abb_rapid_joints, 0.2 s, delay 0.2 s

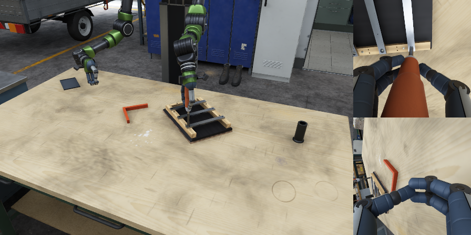R joints 21 11 67 93 -82 69, 611 -191 90, 46 64 -62, -20 -60 -77, 0, tips 0 -4 129, 12 4 130, -12 3 130. L joints 13 44 52 -18 -59 -151, 755 403 162, 0 0 -100, 79 61 0, 19, tips 0 17 144, 12 -20 146, -12 -19 146. Torso joints 658. Base. Camera 1759 776 764, -78 -33 -53, -39 92 0
T_ROB_R: MoveAbsJ [20.7,11.3,67.3,93.0,-81.9,69.3], vmax, fine, tool0;
T_ROB_R: g_MoveTo 0.0;
T_ROB_R: Set_thumb [0.0,-4.5,128.7];
T_ROB_R: Set_index [11.5,4.0,130.5];
T_ROB_R: Set_middle [-11.5,3.4,130.0];
T_ROB_L: MoveAbsJ [12.7,43.5,51.8,-18.4,-59.0,-150.6], vmax, fine, tool0;
T_ROB_L: g_MoveTo 19.0;
T_ROB_L: Set_thumb [0.0,16.5,144.4];
T_ROB_L: Set_index [11.5,-20.2,146.2];
T_ROB_L: Set_middle [-11.5,-18.9,146.4];
Set_torso [657.8];
Set_base [0.0,0.0,0.0];

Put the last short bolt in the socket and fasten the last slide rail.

T_ROB_R: Set_thumb [0.0,-3.9,128.5];
T_ROB_R: Set_index [11.5,3.4,130.3];
T_ROB_R: Set_middle [-11.5,2.9,129.6];
T_ROB_L: MoveAbsJ [12.7,43.5,51.3,-18.5,-58.6,-150.4], vmax, fine, tool0;
T_ROB_L: g_MoveTo 4.5;
T_ROB_L: Set_thumb [0.0,-3.9,134.9];
T_ROB_L: Set_index [11.5,-1.3,138.4];
T_ROB_L: Set_middle [-11.5,-1.2,139.7];
Set_base [0.0,-0.1,0.0];
